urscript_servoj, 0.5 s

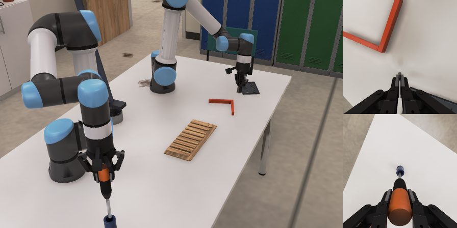R joints -47 -11 109 99 90 13, 436 -632 285, 1 -2 -100, -86 -50 0, 33. L joints -34 9 127 129 79 8, 501 503 54, 1 -22 -98, -67 72 -16, 2. Camera 1014 -1300 1013, -40 76 -52, 89 45 -2
servoj([-0.8206, -0.1903, 1.9048, 1.7218, 1.5758, 0.2219]) # right
rq_move(156) # right
servoj([-0.5971, 0.1619, 2.2141, 2.2601, 1.3839, 0.1333]) # left
rq_move(249) # left

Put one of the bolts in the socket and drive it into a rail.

servoj([-0.7038, -0.3181, 1.9535, 1.6743, 1.5220, 0.2685]) # right
rq_move(211) # right
servoj([-0.5558, 0.1147, 2.3194, 2.1443, 1.1151, 0.4918]) # left
rq_move(255) # left
